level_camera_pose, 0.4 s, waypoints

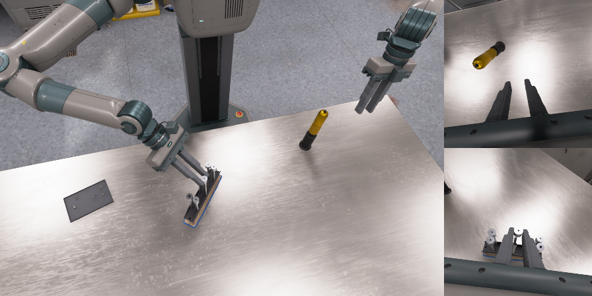R -39 739 322, 63 71 -31, -44 0 -90, 18. L 470 659 532, -7 97 -24, 96 13 23, 30. Camera 922, 2 87 50, 100 -3 0
R490685331563571469456500410018 L617665383493597476596513523030

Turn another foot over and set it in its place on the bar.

R490687331563571469456500410000
